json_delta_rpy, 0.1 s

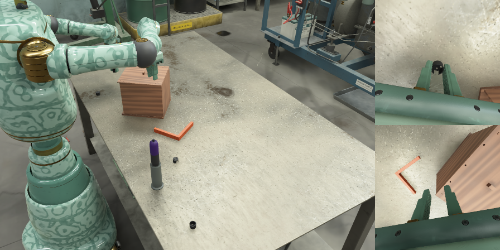R 488 -55 1000, 1 0 -100, -24 97 0, 27. L 438 389 844, 0 0 -100, 57 -82 0, 22. Base. Camera 11 -1301 1711, 37 71 -59, 89 -46 -1

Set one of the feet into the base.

{"right": {"position": {"x": -0.2, "y": -21.3, "z": -3.0}, "rotation": {"roll": 0.1, "pitch": 0.0, "yaw": -6.9}}, "left": {"position": {"x": -1.4, "y": -8.4, "z": 10.4}, "rotation": {"roll": 0.1, "pitch": 0.1, "yaw": -5.7}, "grip": 0.00}}
